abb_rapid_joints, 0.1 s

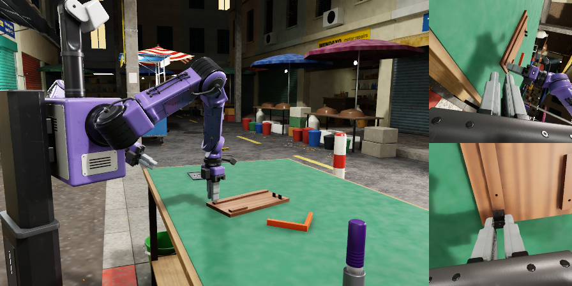R joints 126 22 28 105 -45 -49 -110, 484 -179 806, 1 0 -100, -13 -99 0, 16. L joints 144 61 4 136 83 -16 95, 416 133 891, 43 -78 -45, 22 -40 89, 10. Torso joints 696. Base. Camera -356 -1067 1203, 68 71 -15, 72 -69 0
T_ROB_R: MoveAbsJ [125.7,22.0,27.6,104.8,-44.8,-49.2,-110.4], vmax, fine, tool0;
T_ROB_R: g_MoveTo 15.8;
T_ROB_L: MoveAbsJ [143.6,61.1,4.2,136.4,83.0,-16.1,95.4], vmax, fine, tool0;
T_ROB_L: g_MoveTo 9.6;
Set_torso [695.7];
Set_base [0.0,0.0,0.0];

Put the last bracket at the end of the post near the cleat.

T_ROB_R: MoveAbsJ [124.5,21.5,27.5,104.2,-45.9,-48.3,-111.1], vmax, fine, tool0;
T_ROB_R: g_MoveTo 0.0;
T_ROB_L: g_MoveTo 9.8;
